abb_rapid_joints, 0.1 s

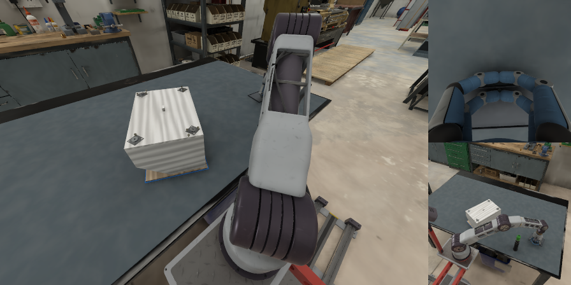R joints 56 56 56 -7 75 -134, 696 -603 5, -15 2 -99, 17 99 0, 0, tips 18 -6 130, 18 6 130, -18 7 130, -18 -7 130. Torso joints 226. Base. Camera 311 138 439, 53 -45 -72, -65 -76 0
MoveAbsJ [55.7,55.8,55.6,-6.9,75.1,-133.9], vmax, fine, tool0;
g_MoveTo 0.0;
Set_thumb [18.3,-6.4,130.0];
Set_index [18.4,6.0,129.9];
Set_middle [-18.4,6.6,130.1];
Set_ring [-18.4,-7.0,130.1];
Set_torso [225.8];
Set_base [0.0,0.0,0.0];

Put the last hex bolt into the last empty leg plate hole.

MoveAbsJ [55.7,55.3,55.4,-6.9,75.6,-134.0], vmax, fine, tool0;
Set_thumb [18.3,-4.4,128.9];
Set_index [18.4,2.6,127.8];
Set_middle [-18.4,1.9,127.7];
Set_ring [-18.4,-3.5,128.2];
Set_base [0.1,-0.2,0.0];
